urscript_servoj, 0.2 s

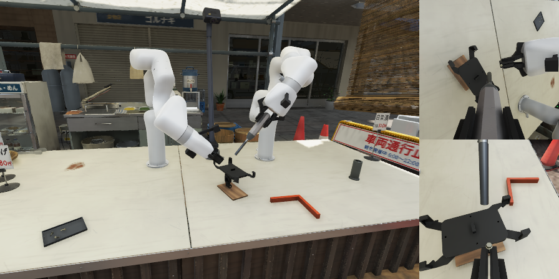R joints 16 -1 1 138 70 53 -124, 446 -69 177, -1 78 -62, 100 0 -1, 2. L joints 49 -21 -31 127 27 62 -5, 441 118 329, 0 -60 -80, -21 -78 59, 30. Camera 1206 -245 491, -94 18 -29, 18 98 2
servoj([0.2710, -0.0165, 0.0110, 2.4054, 1.2249, 0.9285, -2.1616]) # right
rq_move(250) # right
servoj([0.8468, -0.3636, -0.5394, 2.2128, 0.4785, 1.0816, -0.0857]) # left
rq_move(169) # left

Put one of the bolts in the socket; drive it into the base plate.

servoj([0.2957, -0.0010, 0.0365, 2.3982, 1.2745, 0.8966, -2.1748]) # right
rq_move(255) # right
servoj([0.8478, -0.3640, -0.5460, 2.2118, 0.4854, 1.0840, -0.0940]) # left
rq_move(255) # left
